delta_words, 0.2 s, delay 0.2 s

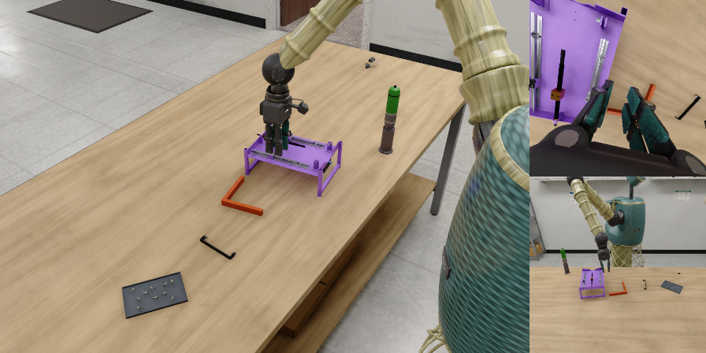R 12 785 1174, -3 100 -7, -45 -7 -89, 26. Base. Camera 946, -2 61 79, 100 3 0

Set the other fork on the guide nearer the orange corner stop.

R left 33 up 18 near 81 ccw 1 open 14 B500500500
